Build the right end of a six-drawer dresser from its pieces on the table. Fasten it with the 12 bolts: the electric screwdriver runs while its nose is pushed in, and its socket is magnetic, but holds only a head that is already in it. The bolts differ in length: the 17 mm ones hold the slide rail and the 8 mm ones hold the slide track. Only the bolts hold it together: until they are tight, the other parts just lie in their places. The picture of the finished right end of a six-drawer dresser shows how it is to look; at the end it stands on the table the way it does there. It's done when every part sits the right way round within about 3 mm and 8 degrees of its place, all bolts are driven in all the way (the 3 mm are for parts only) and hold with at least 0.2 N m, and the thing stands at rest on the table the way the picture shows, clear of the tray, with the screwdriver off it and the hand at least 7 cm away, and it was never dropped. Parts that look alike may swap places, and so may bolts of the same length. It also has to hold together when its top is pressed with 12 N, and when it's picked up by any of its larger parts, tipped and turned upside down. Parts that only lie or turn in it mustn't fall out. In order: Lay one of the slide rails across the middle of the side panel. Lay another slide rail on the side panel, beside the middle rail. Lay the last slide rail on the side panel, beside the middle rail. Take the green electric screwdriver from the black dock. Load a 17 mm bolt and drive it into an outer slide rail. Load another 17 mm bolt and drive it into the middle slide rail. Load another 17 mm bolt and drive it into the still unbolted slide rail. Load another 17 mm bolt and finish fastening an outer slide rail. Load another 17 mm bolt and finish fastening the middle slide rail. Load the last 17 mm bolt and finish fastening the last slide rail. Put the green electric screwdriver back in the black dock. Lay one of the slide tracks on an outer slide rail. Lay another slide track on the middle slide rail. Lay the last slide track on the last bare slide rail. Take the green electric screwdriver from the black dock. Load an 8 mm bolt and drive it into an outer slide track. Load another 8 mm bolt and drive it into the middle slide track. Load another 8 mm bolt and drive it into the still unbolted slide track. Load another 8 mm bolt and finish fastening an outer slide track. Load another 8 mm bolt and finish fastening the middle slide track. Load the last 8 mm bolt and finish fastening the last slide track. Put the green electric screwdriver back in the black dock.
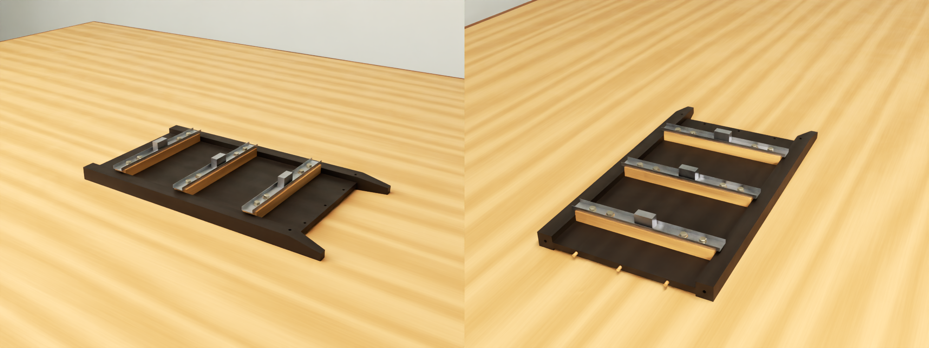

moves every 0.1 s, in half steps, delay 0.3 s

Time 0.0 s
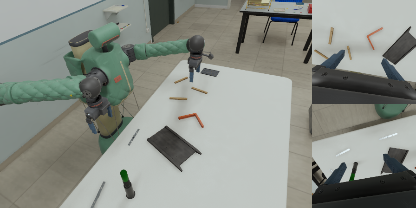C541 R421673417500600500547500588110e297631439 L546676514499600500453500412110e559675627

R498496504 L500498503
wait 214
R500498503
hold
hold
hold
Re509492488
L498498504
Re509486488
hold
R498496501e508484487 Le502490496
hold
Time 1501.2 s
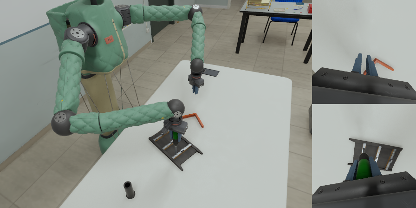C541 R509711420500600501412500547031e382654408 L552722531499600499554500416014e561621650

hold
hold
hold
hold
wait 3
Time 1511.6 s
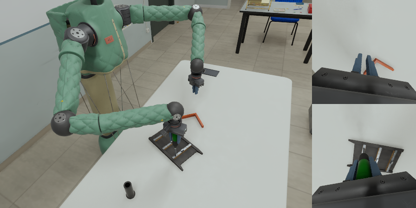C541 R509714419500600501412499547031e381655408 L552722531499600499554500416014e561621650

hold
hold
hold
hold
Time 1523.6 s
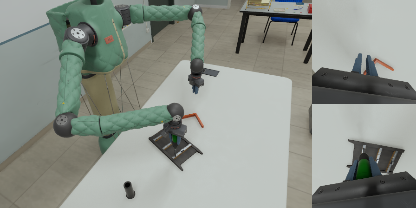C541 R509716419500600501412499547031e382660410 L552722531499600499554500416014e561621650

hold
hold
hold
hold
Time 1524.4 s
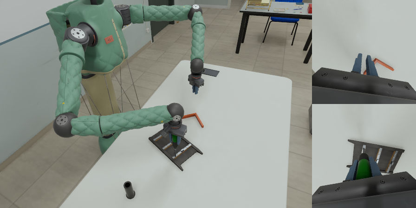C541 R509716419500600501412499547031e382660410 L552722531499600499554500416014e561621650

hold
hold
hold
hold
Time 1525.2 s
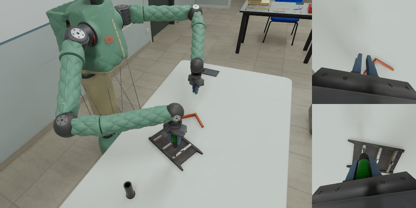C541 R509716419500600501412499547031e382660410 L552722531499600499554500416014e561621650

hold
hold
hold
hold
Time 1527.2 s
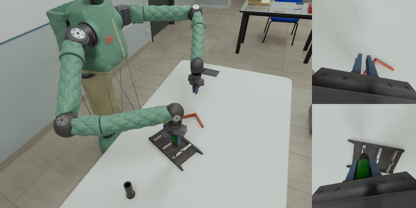C541 R509716419500600501412499547031e382660410 L552722531499600499554500416014e561621650

hold
hold
hold
hold
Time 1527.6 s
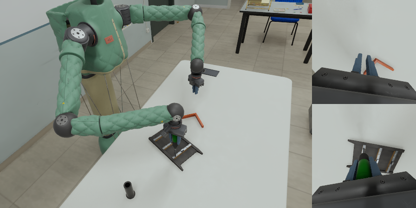C541 R509716419500600501412499547031e382660410 L552722531499600499554500416014e561621650

hold
hold
hold
hold
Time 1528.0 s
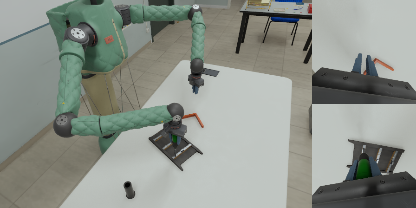C541 R509716419500600501412499547031e382660410 L552722531499600499554500416014e561621650

hold
hold
hold
hold
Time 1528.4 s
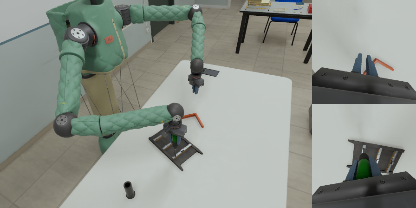C541 R509716419500600501412499547031e382660410 L552722531499600499554500416014e561621650

hold
hold
hold
hold
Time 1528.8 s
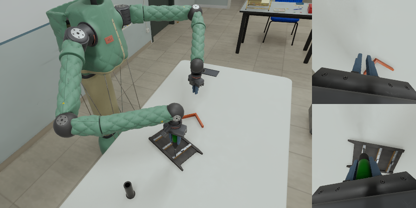C541 R509716419500600501412499547031e382660410 L552722531499600499554500416014e561621650

hold
hold
hold
hold
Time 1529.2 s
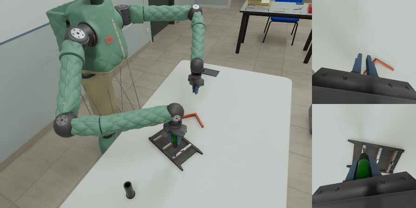C541 R509716419500600501412499547031e382660410 L552722531499600499554500416014e561621650

hold
hold
hold
hold
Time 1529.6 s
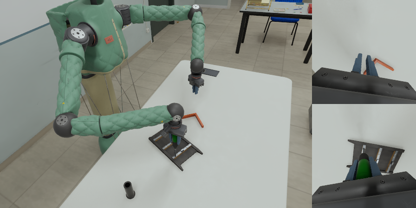C541 R509716419500600501412499547031e382660410 L552722531499600499554500416014e561621650

hold
hold
hold
hold
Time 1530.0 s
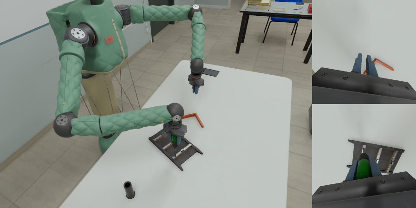C541 R509716419500600501412499547031e382660410 L552722531499600499554500416014e561621650

hold
hold
hold
hold
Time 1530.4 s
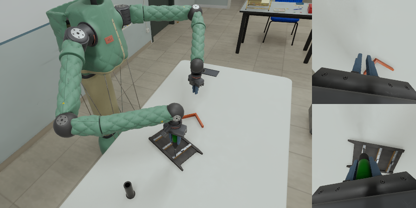C541 R509716419500600501412499547031e382660410 L552722531499600499554500416014e561621650

hold
hold
hold
hold
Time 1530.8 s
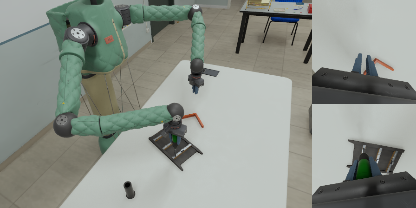C541 R509716419500600501412499547031e382660410 L552722531499600499554500416014e561621650

hold
hold
hold
hold
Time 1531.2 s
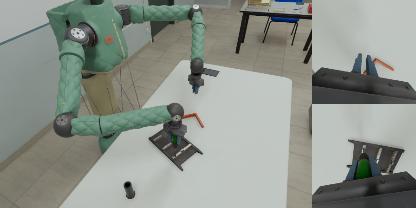C541 R509716419500600501412499547031e382660410 L552722531499600499554500416014e561621650

hold
hold
hold
hold
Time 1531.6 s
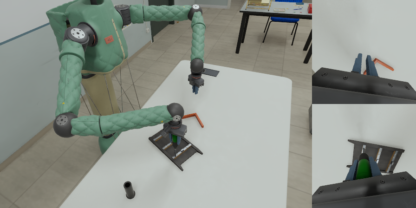C541 R509716419500600501412499547031e382660410 L552722531499600499554500416014e561621650

hold
hold
hold
hold
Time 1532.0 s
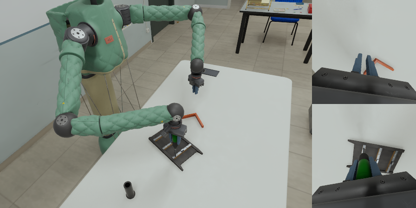C541 R509716419500600501412499547031e382660410 L552722531499600499554500416014e561621650

hold
hold
hold
hold
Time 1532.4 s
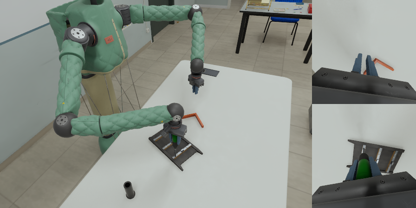C541 R509716419500600501412499547031e382660410 L552722531499600499554500416014e561621650

hold
hold
hold
hold
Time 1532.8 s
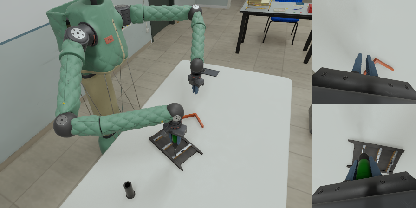C541 R509716419500600501412499547031e382660410 L552722531499600499554500416014e561621650

hold
R498498504
R497492502
R494492499504500495500
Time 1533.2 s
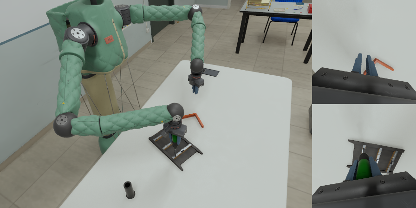C541 R509716419500600501412499547031e382660410 L552722531499600499554500416014e561621650

R488496494507500490500
R479498488513500483500
R473500483515500479500
R471502481517500480500
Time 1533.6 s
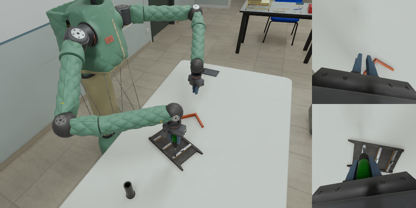C541 R508715418502600503412500547031e380660410 L552722531499600499554500416014e561621650

R471504481516500481500
R475506483514500482500
R478506484511500484500
R484504489506500491500
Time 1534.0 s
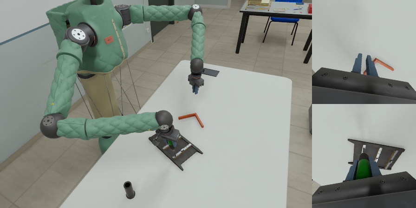C541 R503715415518597516412508548031e368659409 L552722531499600499554500416014e561621650

R491500494500500497500
R493488498
R496472498
R495450496
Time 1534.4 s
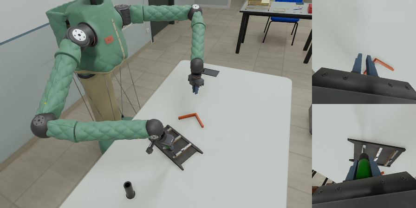C541 R500717412529593525414514548031e357658409 L552722532499600499554500416014e561621650

R492432493499500498500
R469436481495500504500
R447444465493500510500
R435450449490500513500
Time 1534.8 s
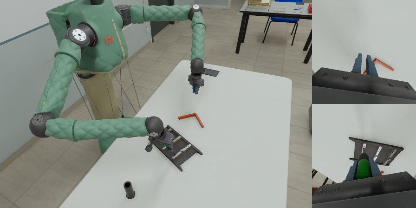C541 R499711411527593523413514548031e357656408 L552722531499600499554500416014e561621650

R430452442488500514500
R427452442486500515500
R423450440487500517500e476460495
R424448441487500517500
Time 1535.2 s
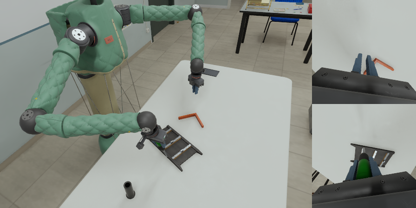C541 R488700402521596518413510547031e351648407 L552722531499600499554500416014e561621650

R426448443486500515500
R424456441488500514500
R426464443490500513500
R431476447493500510500
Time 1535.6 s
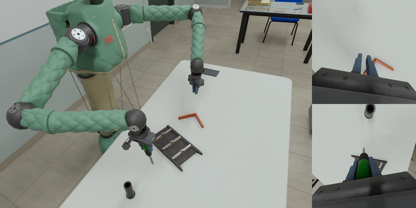C541 R473691389510599509412505547031e342638406 L552722531499600499554500416014e561621650

R442488456495500506500
R447498455
R451502457
R459504465
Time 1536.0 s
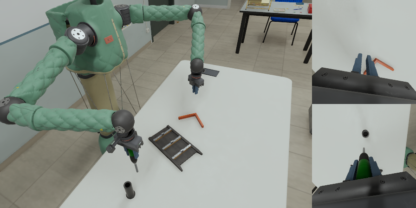C541 R458686378502600502411501547031e334631407 L552722531499600499554500416014e561621650

R469502475
R482500489
R493496498
hold
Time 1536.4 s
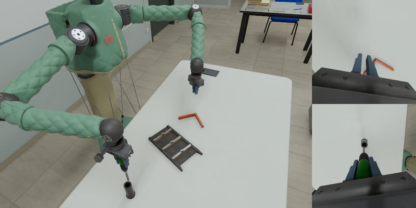C541 R449687369501600502411500547031e327626408 L552722531499600499554500416014e561621650

hold
hold
hold
hold
hold
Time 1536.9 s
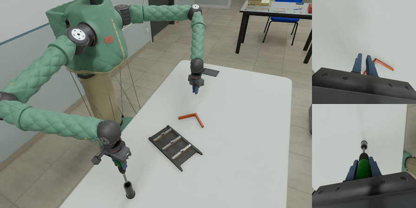C541 R448688368501600501412500547031e326625409 L552722531499600499554500416014e561621650

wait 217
R497498502
R498506504
R498520504
R498534504
R498548504
R498558504
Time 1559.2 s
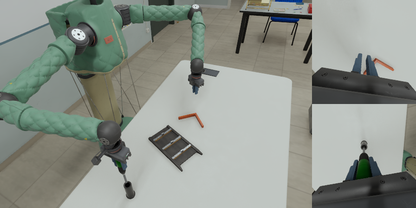C541 R447689368501600501412500547031e326626409 L552722531499600499554500416014e561621650

R500562503
R498562504
R498556504
R498548504
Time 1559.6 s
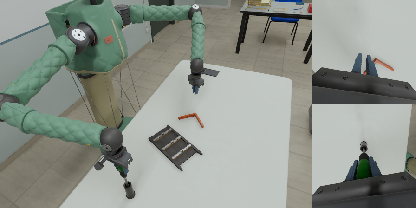C541 R447699368501600502412500547031e327628409 L552722531499600499554500416014e561621650

R498538501
R498528501
R500520503
R500512503
